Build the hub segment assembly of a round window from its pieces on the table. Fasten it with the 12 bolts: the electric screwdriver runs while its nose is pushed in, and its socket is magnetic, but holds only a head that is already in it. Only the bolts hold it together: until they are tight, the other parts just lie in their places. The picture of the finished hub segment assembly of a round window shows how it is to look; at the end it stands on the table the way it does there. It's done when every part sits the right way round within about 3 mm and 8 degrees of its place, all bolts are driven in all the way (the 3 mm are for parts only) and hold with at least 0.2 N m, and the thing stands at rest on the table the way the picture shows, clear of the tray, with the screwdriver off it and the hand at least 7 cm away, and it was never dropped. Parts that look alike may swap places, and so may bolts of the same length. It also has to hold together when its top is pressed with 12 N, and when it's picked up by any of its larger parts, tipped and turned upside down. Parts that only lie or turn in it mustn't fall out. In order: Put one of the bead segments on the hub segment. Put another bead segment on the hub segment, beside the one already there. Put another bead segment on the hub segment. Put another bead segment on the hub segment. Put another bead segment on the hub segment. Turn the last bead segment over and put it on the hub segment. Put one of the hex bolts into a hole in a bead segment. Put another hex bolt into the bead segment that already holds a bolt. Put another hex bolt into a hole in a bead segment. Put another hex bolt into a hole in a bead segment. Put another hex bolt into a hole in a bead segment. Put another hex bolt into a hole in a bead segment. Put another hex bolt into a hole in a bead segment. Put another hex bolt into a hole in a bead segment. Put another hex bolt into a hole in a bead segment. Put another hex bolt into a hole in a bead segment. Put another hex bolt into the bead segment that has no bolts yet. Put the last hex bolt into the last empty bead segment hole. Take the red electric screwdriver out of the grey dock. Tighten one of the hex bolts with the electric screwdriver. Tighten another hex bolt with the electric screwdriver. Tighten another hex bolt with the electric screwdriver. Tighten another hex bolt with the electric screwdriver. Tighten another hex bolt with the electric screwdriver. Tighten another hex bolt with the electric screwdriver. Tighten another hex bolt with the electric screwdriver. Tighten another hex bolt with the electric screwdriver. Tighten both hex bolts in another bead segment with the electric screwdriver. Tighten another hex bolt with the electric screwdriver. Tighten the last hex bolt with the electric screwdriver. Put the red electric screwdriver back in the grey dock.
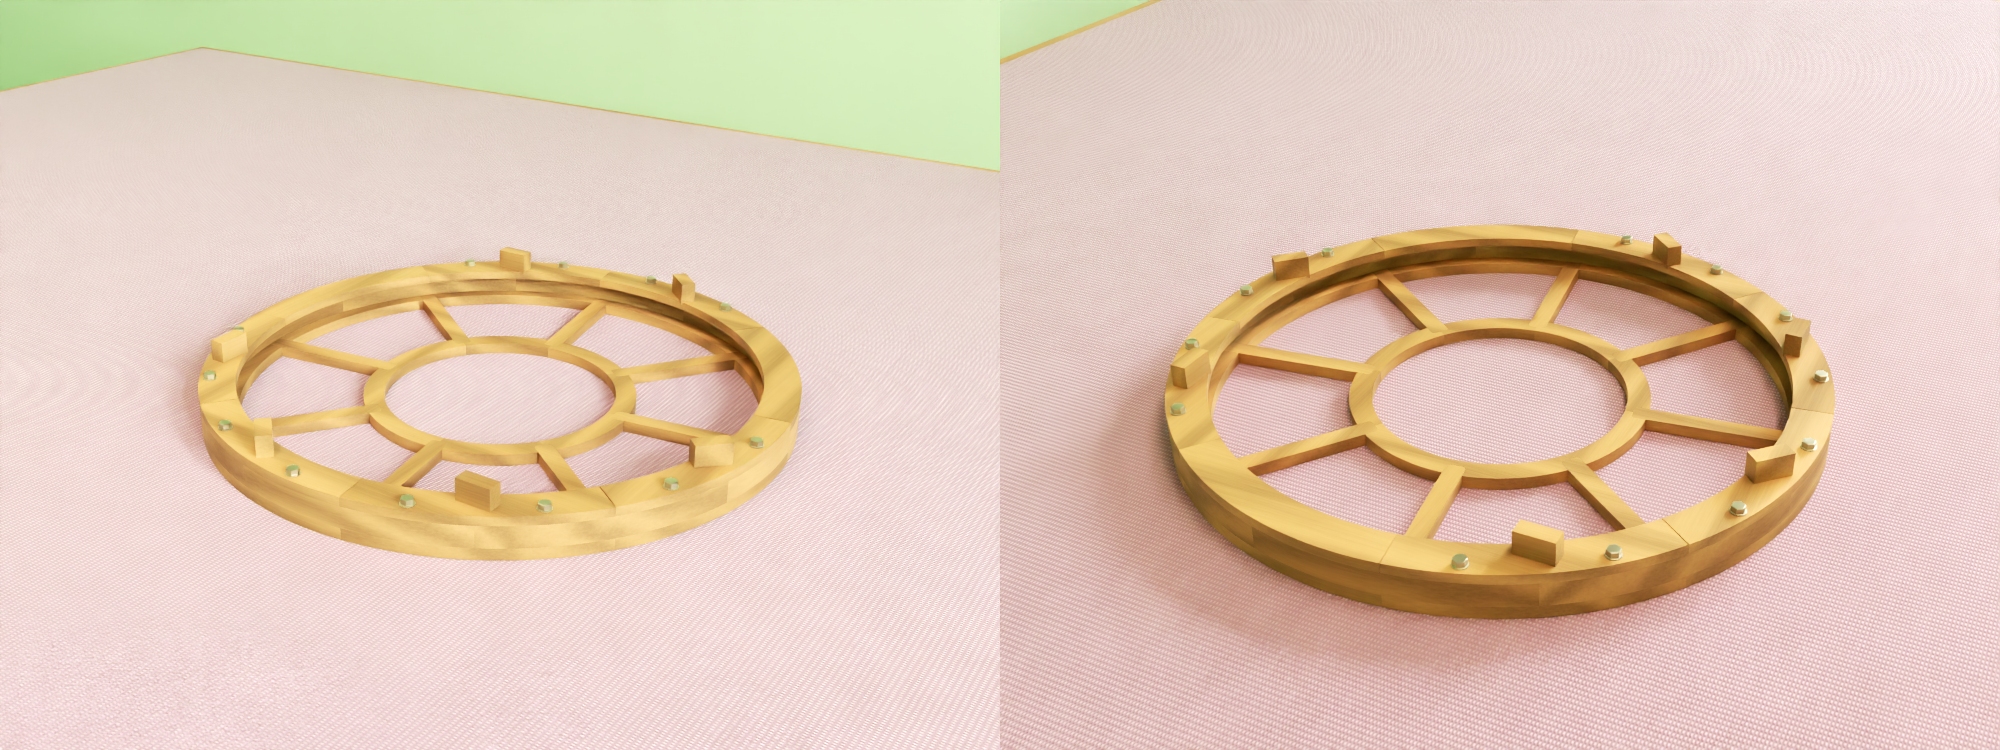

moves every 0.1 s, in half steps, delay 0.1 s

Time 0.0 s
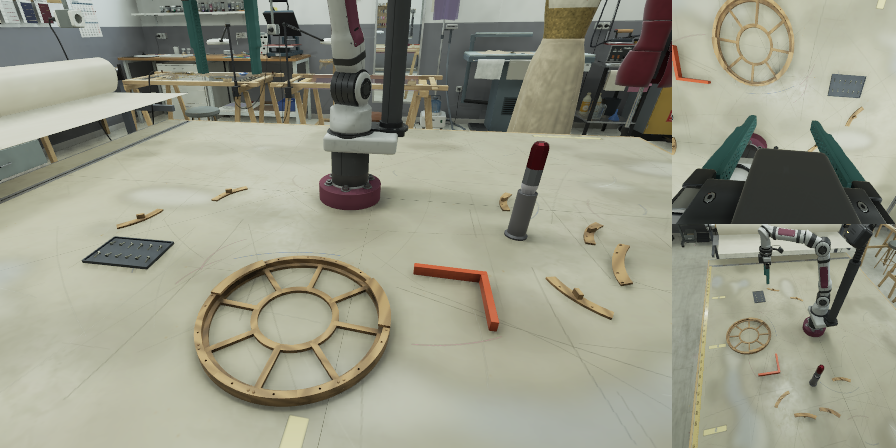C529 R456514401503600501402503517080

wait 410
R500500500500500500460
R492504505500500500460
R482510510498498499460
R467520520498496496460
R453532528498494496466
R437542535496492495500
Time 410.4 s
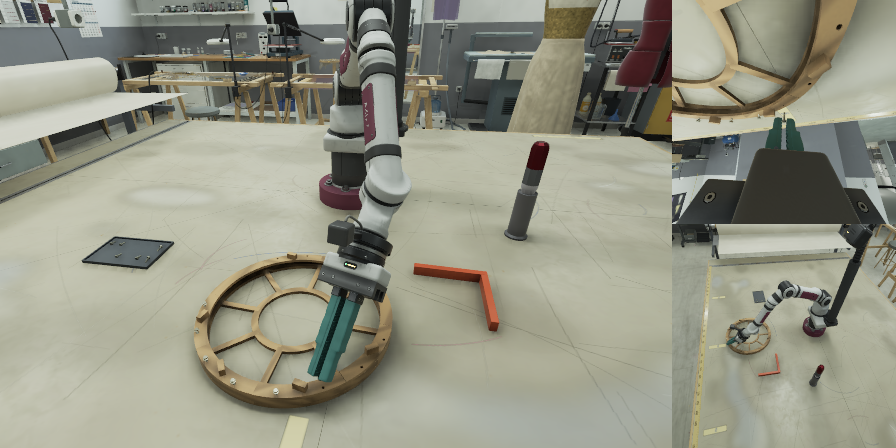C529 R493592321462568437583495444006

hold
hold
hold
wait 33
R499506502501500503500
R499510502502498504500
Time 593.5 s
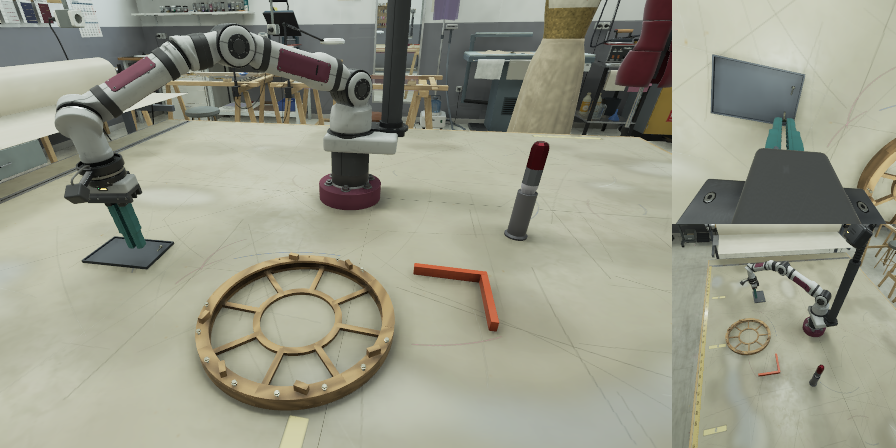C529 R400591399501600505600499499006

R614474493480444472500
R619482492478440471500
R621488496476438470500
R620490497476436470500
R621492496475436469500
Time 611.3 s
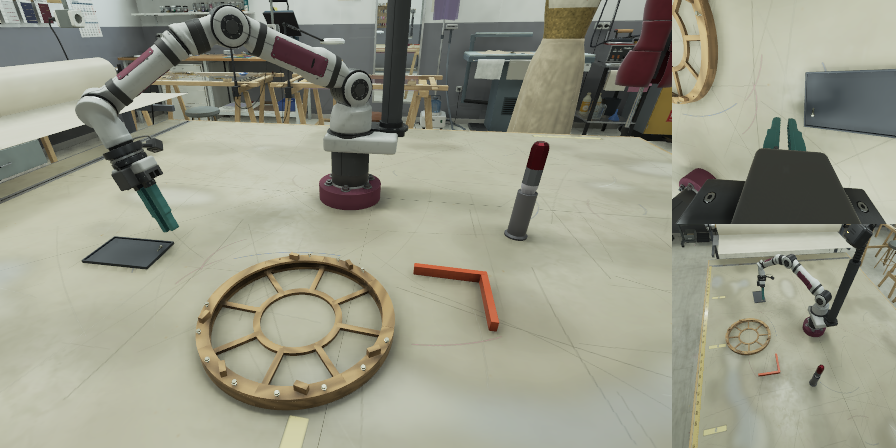C529 R409590408532594491408534522010

R465516512496486523500
R483512509499492513500
hold
hold
hold
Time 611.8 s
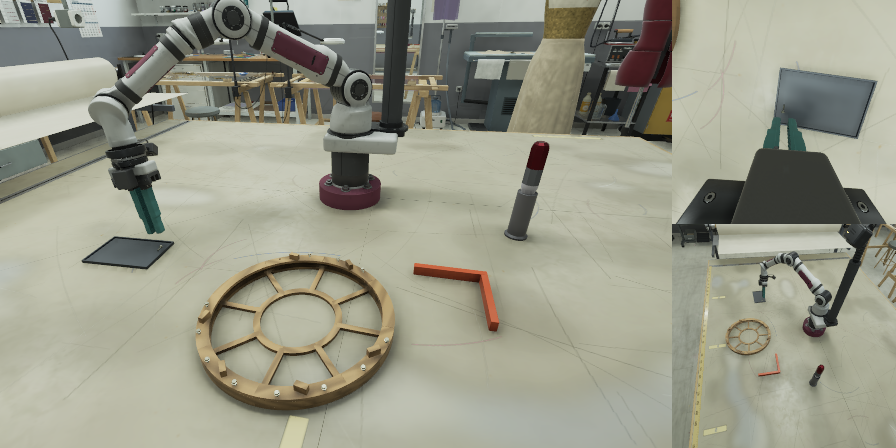C529 R402593411516598490402517509010

hold
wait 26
R500502500
R501506498
R502510497
R503518495
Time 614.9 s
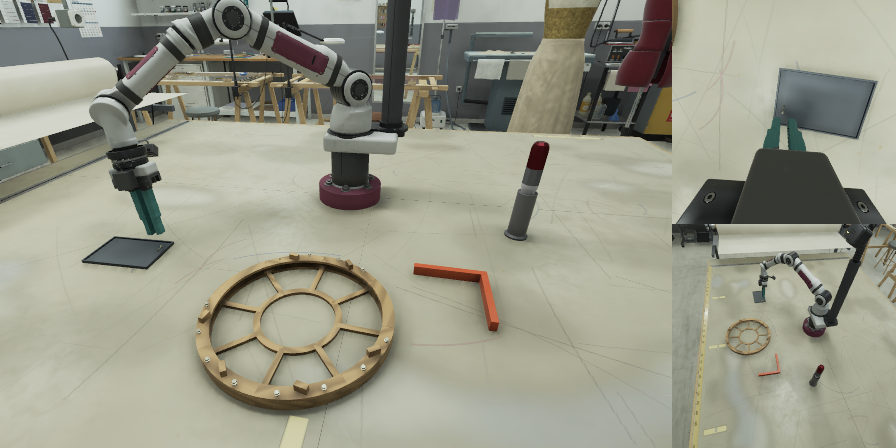C529 R402594411515598490402516510010

R506524494
R508526495
R507524497
R504518498
R503512499
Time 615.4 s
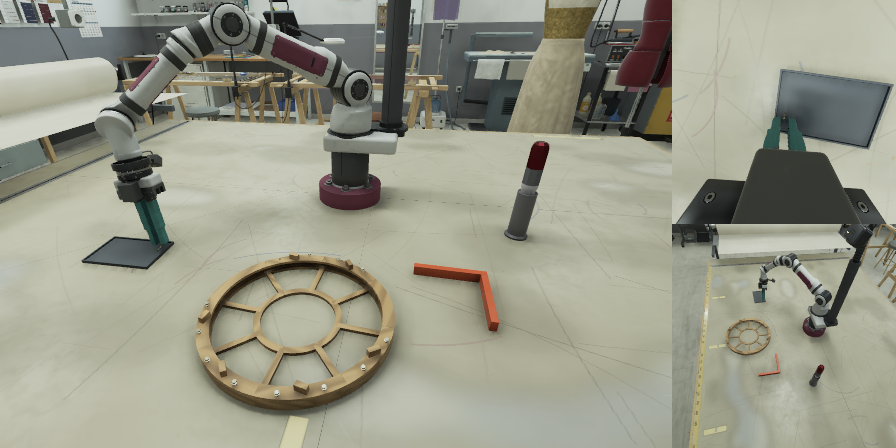C529 R403599410515598490402516510010

R502508501
R500506500
hold
R500502500500500500490
hold
hold
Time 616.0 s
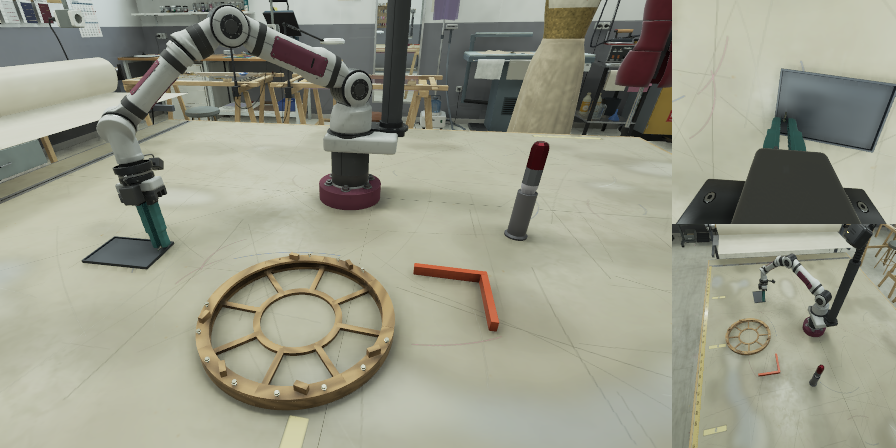C529 R403601410515598490402516510010

hold
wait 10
R500500500
R500494500
R501480498
R505464496498502499500
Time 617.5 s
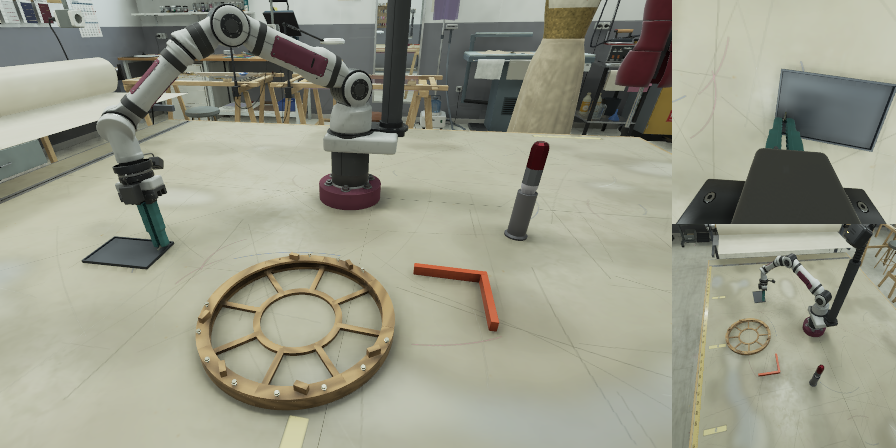C529 R403600410515598490402516510006

R517454491499508495500
R533450484500518488500
R553454478502530480500
R573462471503542472500
R589472467506550466500
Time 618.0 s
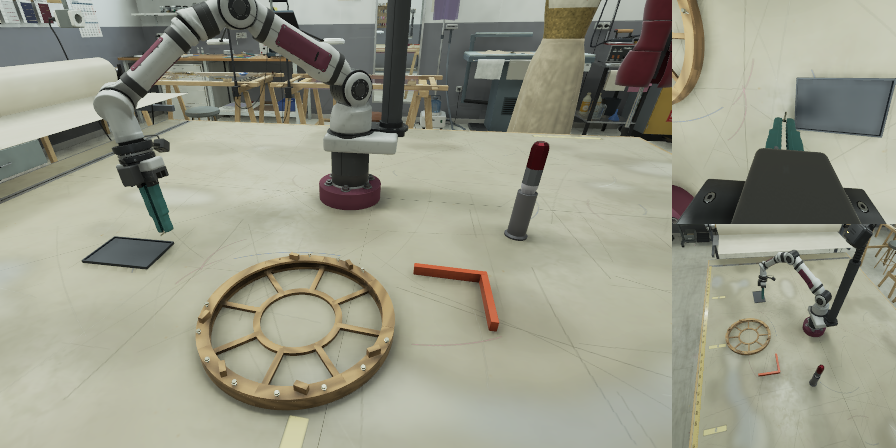C529 R413588405524596486408527529006

R596480464511552462500
R599486463515552460500
R602490465518552457500
R607492469523552458500
R607496473529548459500
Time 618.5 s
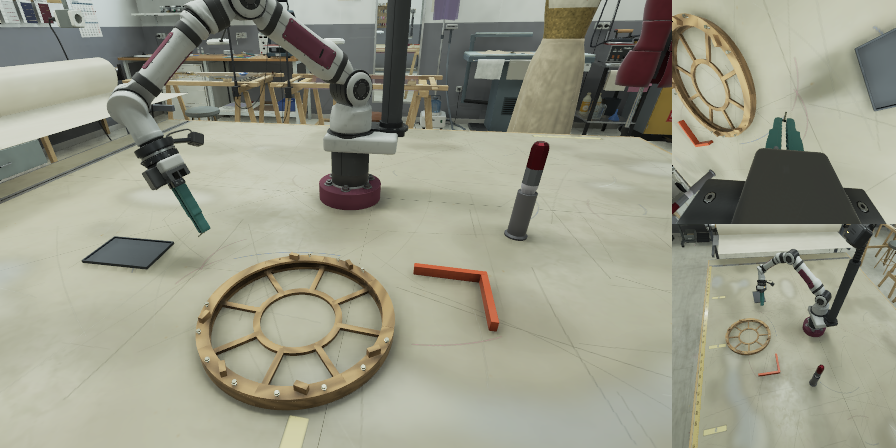C529 R435585397545588483439544566006

R606502479534544459500
R604508483538542460500
R599514487541538462500
R590516486541534466500
R576516490537526473500
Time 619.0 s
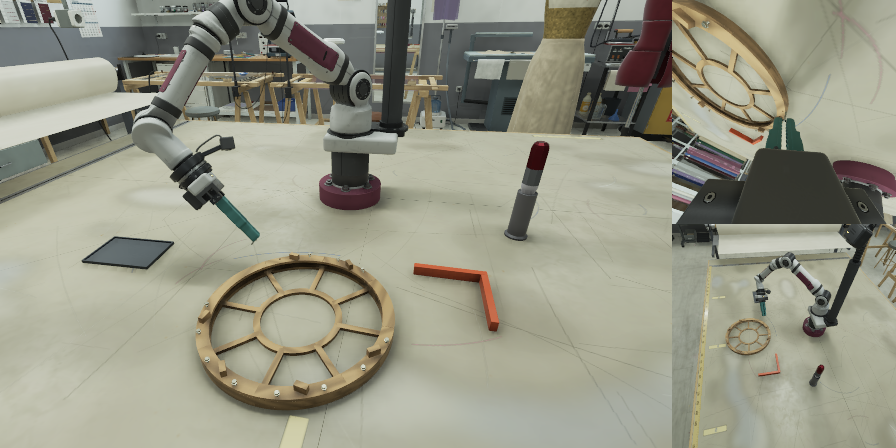C529 R462588392568573489486528595006

R555518493528518480500
R534518494520512486500
R515516498
R504510500
hold
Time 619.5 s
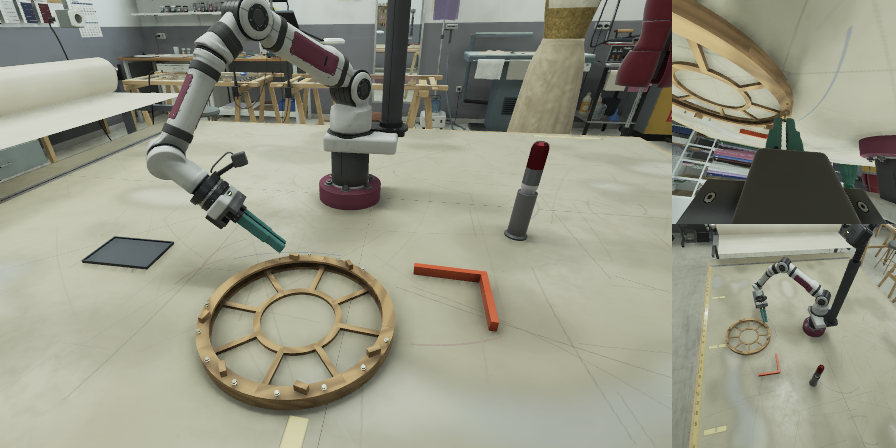C529 R471592391574567493497514599006

R500502500500500500500
hold
hold
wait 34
R500506500
R498512499
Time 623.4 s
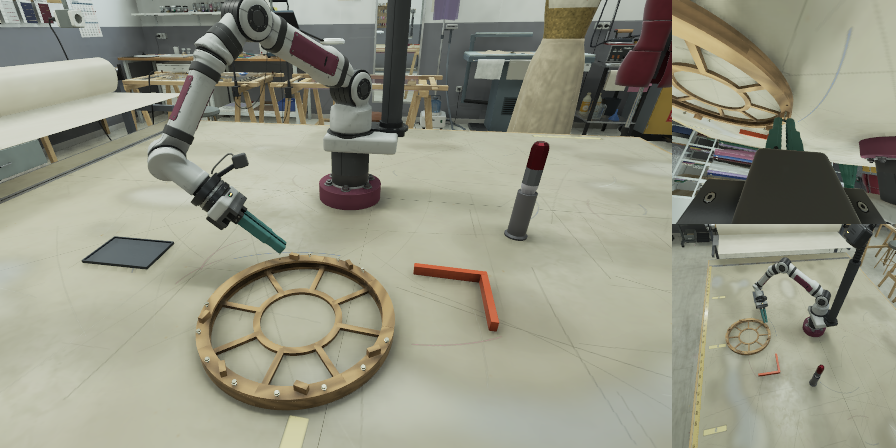C529 R471592391574567493497514599006

R498512499
R500510500
R500508500
R500508500
R502506501499500497500
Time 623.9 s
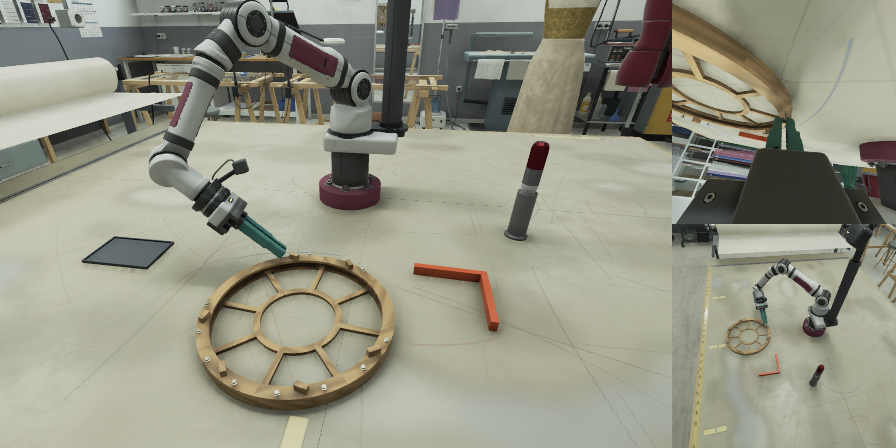C529 R470595391574567493497514599006

R502502501499500490500
R500502500500500481500
R498502499500500472500
R497502501499502467500
R497502501498502464500
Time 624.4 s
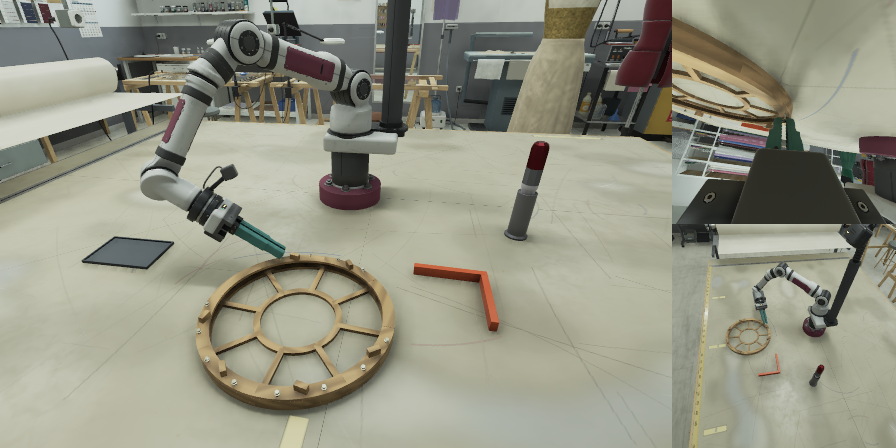C529 R470595391585552493500514599006

R496502500499502467500
R496504500499500474500
R497504501499500483500
R500502500500500488500
R500500500
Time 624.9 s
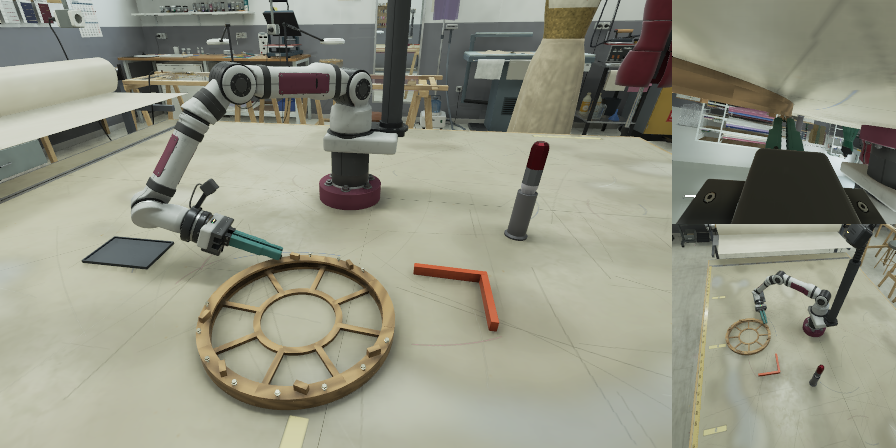C529 R469596391594533492503515599006

hold
hold
hold
hold
hold
